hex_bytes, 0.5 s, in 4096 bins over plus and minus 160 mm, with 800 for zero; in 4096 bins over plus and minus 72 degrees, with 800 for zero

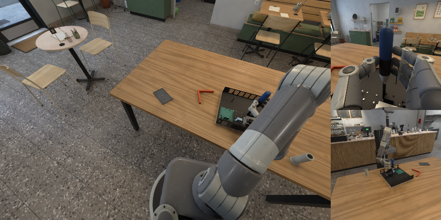R 573 608 461, 14 -5 99, 99 1 -14, 26, tips 0 -27 176, 30 22 177, 0 23 178, -30 23 178. Base. Head 12 56. Camera 787, 0 83 56, 100 0 0

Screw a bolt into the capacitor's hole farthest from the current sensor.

7D48057F0800800800EDF800800800800800800800800800800800800800800800800800
